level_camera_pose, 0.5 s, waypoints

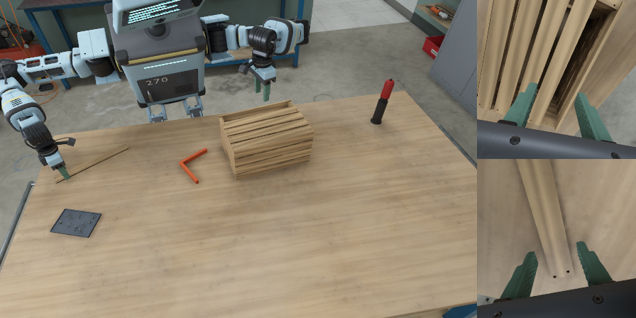R -741 907 813, 0 100 1, 61 1 -79, 54. L 57 664 952, 0 100 0, -44 0 90, 52. Base. Camera 931, -3 73 69, 100 4 0
R315727453500600501561501421054 L514666488500600500456500590052 B500500500

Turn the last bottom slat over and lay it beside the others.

R314729453500600501561501421054
